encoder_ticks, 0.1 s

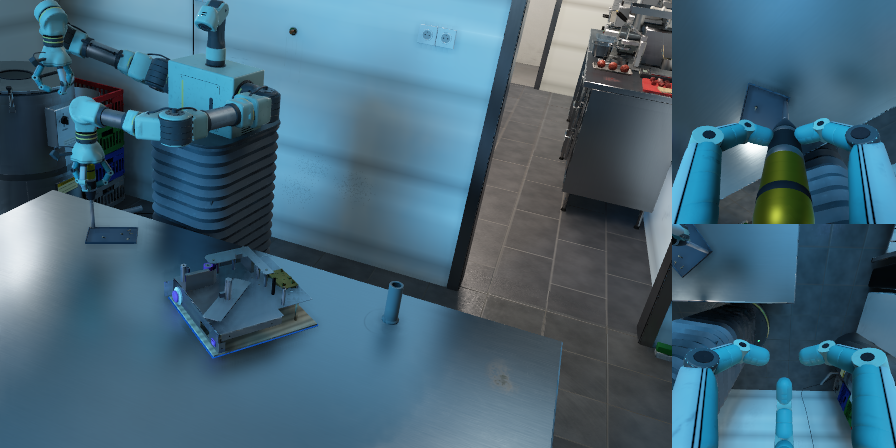R joints 121 70 -88 115 -126 148 -79, 356 -371 348, 0 0 -100, -34 -94 0, 36, tips 0 -26 133, 23 13 133, -22 13 133. L joints 90 -3 -91 78 -128 110 -44, 491 -95 142, 3 3 -100, 2 -100 -3, 28, tips 0 21 132, 17 -12 132, -22 -10 132. Torso joints 321. Base. Camera 1734 1352 1025, -80 -39 -46, -49 86 11
3427,2839,1048,3362,620,3735,1148,36,0,-26,133,23,13,133,-22,13,133,3072,2016,1015,2930,595,3303,1543,28,0,21,132,17,-12,132,-22,-10,132,321,0,0,2048

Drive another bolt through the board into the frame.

3427,2839,1048,3362,620,3735,1147,36,0,-26,133,23,14,133,-22,13,133,3072,2022,1022,2938,597,3303,1552,13,0,6,121,-5,0,114,0,2,115,321,0,0,2048
